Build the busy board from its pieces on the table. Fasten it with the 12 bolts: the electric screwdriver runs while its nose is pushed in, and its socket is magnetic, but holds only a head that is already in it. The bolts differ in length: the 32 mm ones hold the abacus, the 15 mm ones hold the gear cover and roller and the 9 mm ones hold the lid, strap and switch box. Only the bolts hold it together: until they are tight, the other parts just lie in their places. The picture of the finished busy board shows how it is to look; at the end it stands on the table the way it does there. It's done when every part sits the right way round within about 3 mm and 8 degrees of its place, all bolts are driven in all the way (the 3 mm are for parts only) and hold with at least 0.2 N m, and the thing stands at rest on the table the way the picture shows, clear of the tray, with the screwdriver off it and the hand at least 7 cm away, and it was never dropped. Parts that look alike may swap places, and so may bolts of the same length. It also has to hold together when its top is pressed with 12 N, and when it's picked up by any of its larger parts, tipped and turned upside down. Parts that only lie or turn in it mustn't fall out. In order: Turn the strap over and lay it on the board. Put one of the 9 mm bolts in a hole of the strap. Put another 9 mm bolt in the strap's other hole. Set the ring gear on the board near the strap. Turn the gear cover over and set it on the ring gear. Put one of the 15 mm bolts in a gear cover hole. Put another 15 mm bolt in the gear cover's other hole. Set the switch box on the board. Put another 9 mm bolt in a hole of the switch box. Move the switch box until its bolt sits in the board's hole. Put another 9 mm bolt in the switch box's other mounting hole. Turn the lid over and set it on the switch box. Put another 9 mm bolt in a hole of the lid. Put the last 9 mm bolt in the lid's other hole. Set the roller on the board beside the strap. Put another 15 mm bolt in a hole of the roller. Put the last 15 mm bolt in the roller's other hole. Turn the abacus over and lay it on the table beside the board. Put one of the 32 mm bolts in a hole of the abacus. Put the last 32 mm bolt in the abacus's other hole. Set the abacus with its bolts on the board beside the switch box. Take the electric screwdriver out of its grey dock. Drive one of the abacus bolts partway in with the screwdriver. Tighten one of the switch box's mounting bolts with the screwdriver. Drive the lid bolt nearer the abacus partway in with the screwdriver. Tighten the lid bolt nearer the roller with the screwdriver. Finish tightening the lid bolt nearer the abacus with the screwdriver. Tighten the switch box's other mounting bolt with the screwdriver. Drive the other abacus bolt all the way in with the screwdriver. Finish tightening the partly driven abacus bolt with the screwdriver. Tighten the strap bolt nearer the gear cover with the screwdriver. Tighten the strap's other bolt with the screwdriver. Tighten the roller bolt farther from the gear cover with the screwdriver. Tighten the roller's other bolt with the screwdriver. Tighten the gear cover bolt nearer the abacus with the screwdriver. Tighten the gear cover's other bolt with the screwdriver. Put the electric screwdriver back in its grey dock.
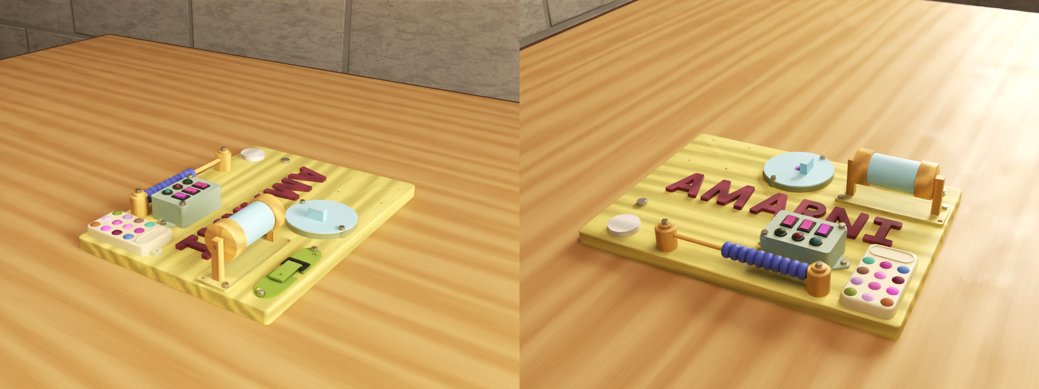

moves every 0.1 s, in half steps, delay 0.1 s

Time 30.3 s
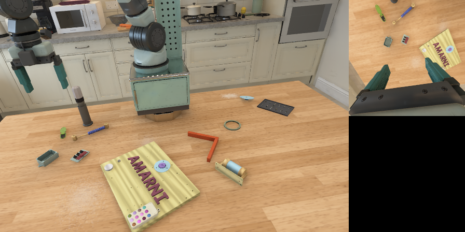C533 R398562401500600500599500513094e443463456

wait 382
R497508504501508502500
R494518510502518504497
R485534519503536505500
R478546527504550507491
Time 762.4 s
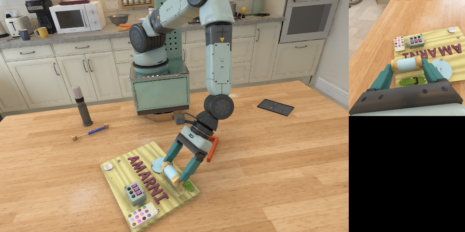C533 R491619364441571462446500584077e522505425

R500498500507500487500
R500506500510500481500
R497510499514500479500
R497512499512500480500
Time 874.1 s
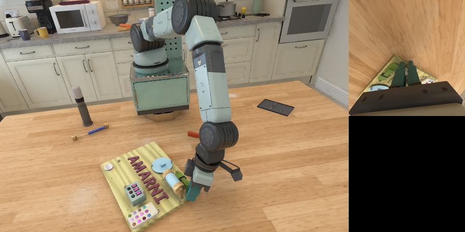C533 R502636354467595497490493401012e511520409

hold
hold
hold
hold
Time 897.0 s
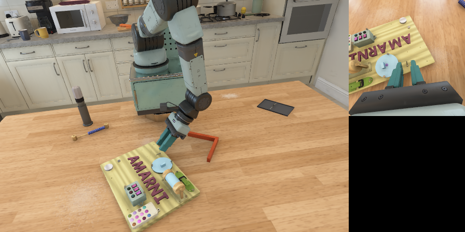C533 R478630404432569476465497594023e505511410

R505496502482498539500
R505498502484498533500
R504502503486498530500
R502504504491500521500
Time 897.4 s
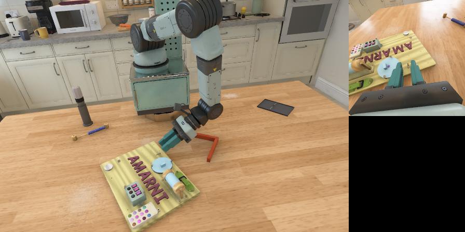C533 R479630404417547469464500593023e518524413

R503504501494500514500
R502502499
hold
R500500500498500501500
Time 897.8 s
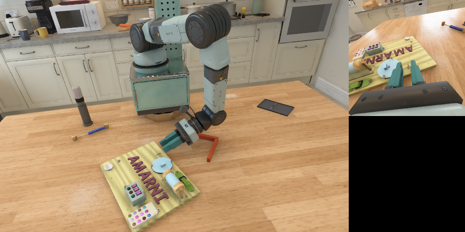C533 R479630405414538467464500593023e521528414

hold
hold
hold
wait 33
R497504499500500500496
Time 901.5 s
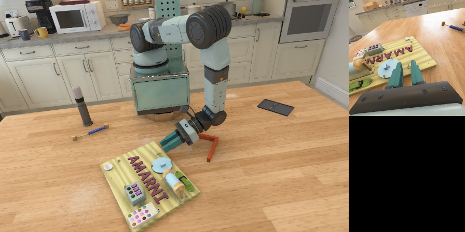C533 R479630405413537466464500593023e521528414

R493508499
R490512498502498499495
R487512498
R487512498
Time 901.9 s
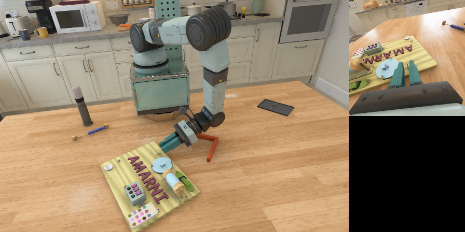C533 R477632404414538466463500593016e521530413

R489510497
R491508496
R491506496
R494504497500500500503
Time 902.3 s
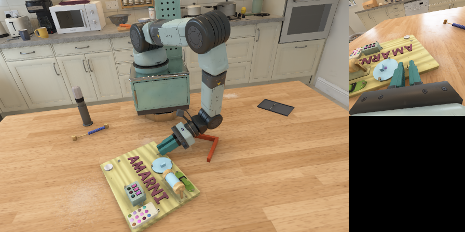C533 R475634404414538466463500593016e520531412

hold
hold
R500500500500498500481
hold
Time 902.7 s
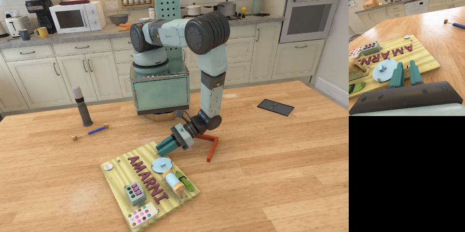C533 R475634403414538466463500593019e520532412

hold
hold
hold
hold
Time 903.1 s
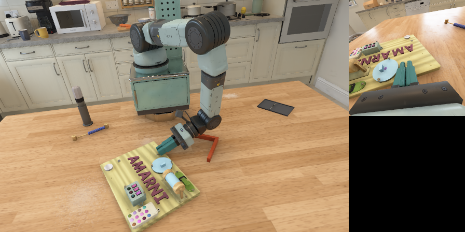C533 R475634403414538465462500593006e521532412

hold
hold
hold
hold
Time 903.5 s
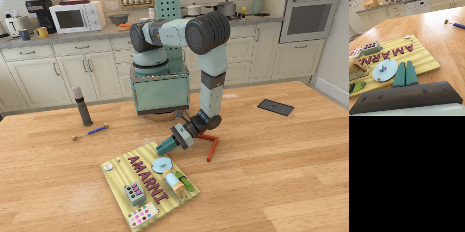C533 R475634403414538465462500593006e521532412

hold
hold
hold
hold
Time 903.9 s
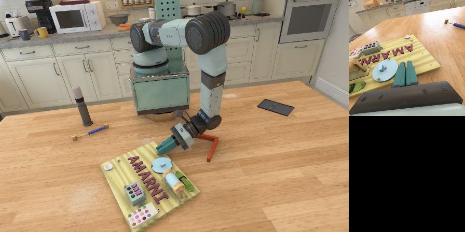C533 R475634403414538465462500593006e521532412

hold
hold
hold
hold
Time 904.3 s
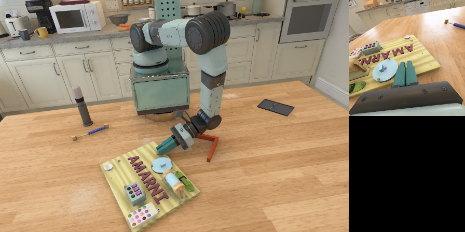C533 R475634403414538465462500593006e521532412

hold
hold
hold
hold
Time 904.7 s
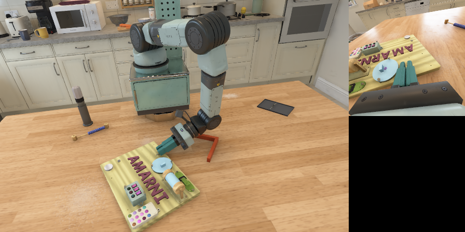C533 R475634403414538465462500593006e521532412

hold
hold
hold
hold
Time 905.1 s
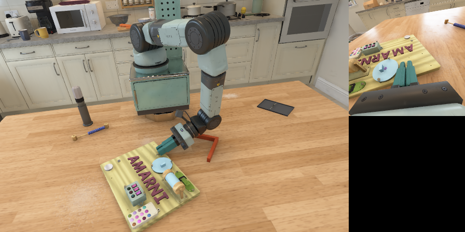C533 R475634403414538465462500593006e521532412

hold
hold
hold
hold
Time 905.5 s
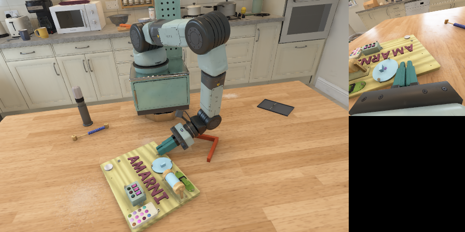C533 R475634403414538465462500593006e521532412

hold
R500494500499502498500
R499482498498502496500
R498472492499502489500
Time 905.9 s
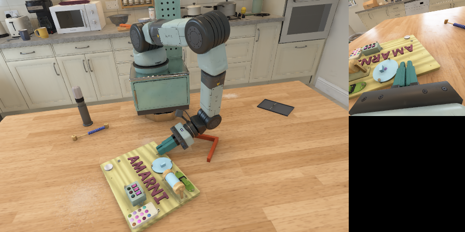C533 R475633403414538466463501593006e520530412

R499466485497504477500
R499468476493510465500
R499478471492514459500e427414491
R499486467494514454500
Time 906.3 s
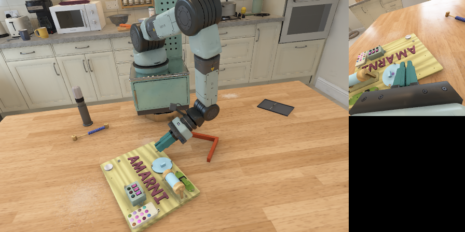C533 R475627399422555469470512595006e510514411

R500488466493516452500
R503490467495518451500
R507490465495518451500
R507490465496518453500
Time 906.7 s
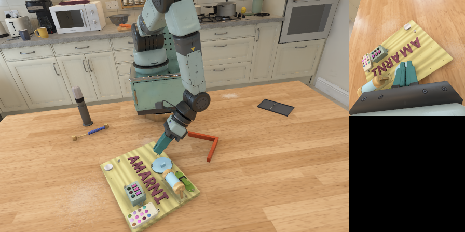C533 R475625392442577474488523596006e493500411

R504490464497520452500
R501492463499522451500
R502494465499522451500
R506494468502522452500
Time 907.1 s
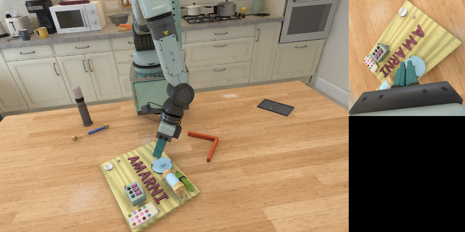C533 R476623385468592480511525596006e476491413

R507492469503524453500
R506490468505524454500
R506490468505522454500e380510504
R506496468506522456500
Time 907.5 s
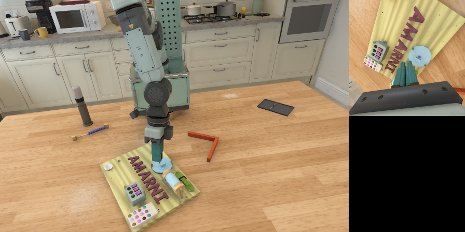C533 R477621378497599486533515593006e456490414

R503510471507520462500
R501520477507514469500
R501522484503510480500
R502516490501506488500
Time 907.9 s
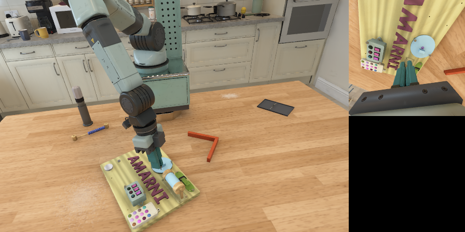C533 R478624373517598489546502589006e436499414

hold
hold
R500500500500500500500
hold
hold
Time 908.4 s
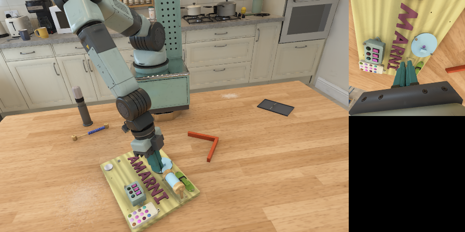C533 R478625373519598489547501588006e435501413

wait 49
R501502502
R501508502
R501512502
R500512500
R499512498
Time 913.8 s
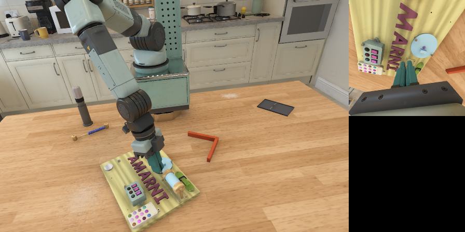C533 R478627373519598489547501588006e436502412

R500512500
R501514502
R503514501
R500514500
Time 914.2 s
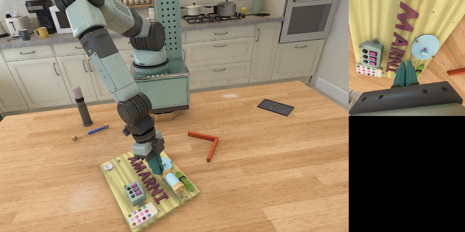C533 R478630373519598489547501588006e437504411

R500512500
R500510500
R503510501
R501510502
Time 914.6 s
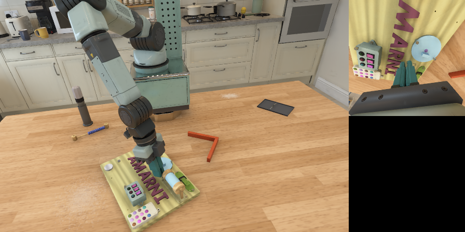C533 R478632373519598489547501588006e438505410

R501510502
R498508501
R500508500
R500506500
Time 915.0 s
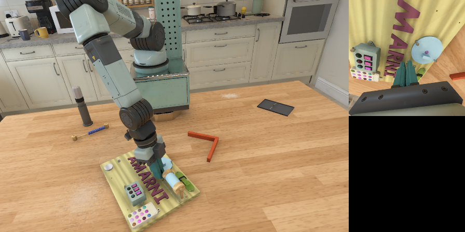C533 R478634373519598489547501588006e439506409

R500506500
R500500500
hold
hold
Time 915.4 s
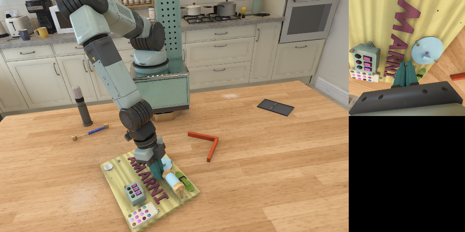C533 R478634373519598489547501588006e439506409

hold
hold
hold
hold
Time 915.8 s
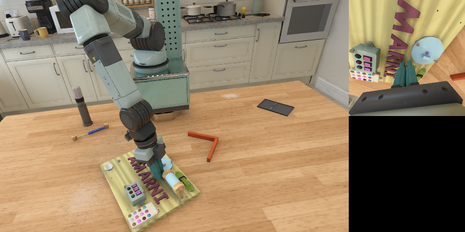C533 R478634373519598489547501588006e439506409

hold
hold
hold
R498502501
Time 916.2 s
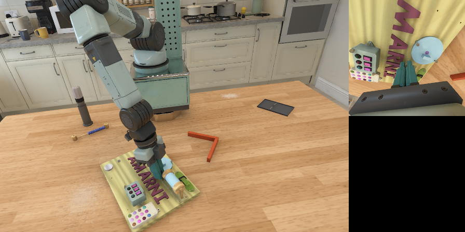C533 R478634373519598489547501588006e439506409

hold
R498504501
hold
R497504499
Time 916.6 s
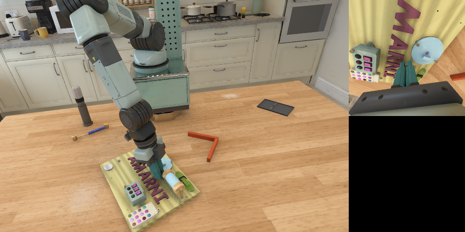C533 R478634373519597489547501588006e439506409

R499504498
hold
R501504497
R502504499
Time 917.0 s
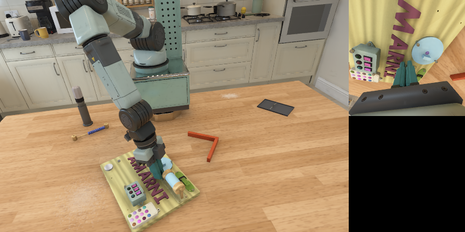C533 R478634373519597489547501588006e438506409

hold
R499500503
hold
R498500501
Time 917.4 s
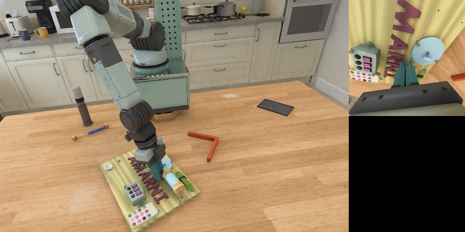C533 R478635373519598488547501588006e439506409

hold
hold
R501500502
hold
